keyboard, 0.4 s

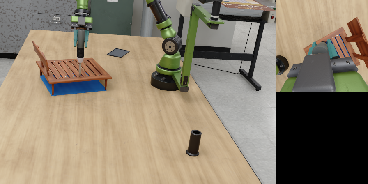R -208 515 1648, 5 89 -45, -99 0 -11, 36. Camera 748, 4 40 92, 100 -10 0

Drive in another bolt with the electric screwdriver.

> d1 f1 x10
